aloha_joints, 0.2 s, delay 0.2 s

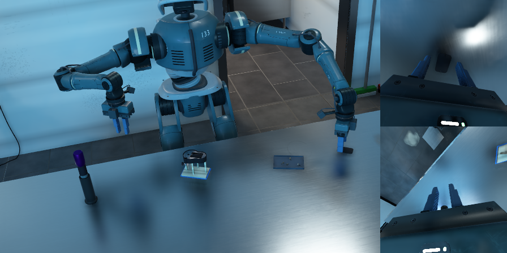R joints 63 74 -54 120 -91 102 -105, 372 -337 172, 0 0 -100, 52 85 0, 26. L joints 92 51 -120 55 -72 68 -125, 539 480 33, 0 0 -100, -82 58 0, 62. Torso joints 337. Base. Camera 1921 -257 1130, -84 10 -54, 18 98 -10
[1.600, 0.891, -2.092, 0.953, -1.250, 1.181, -2.189, 0.57, 1.100, 1.297, -0.944, 2.091, -1.590, 1.780, -1.838, 0.24, 0.337, 0.000, 0.000, 0.000]

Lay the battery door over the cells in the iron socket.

[1.561, 0.862, -2.076, 0.869, -1.228, 1.181, -2.251, 0.44, 1.100, 1.297, -0.944, 2.091, -1.590, 1.780, -1.838, 0.24, 0.337, 0.000, 0.000, 0.000]
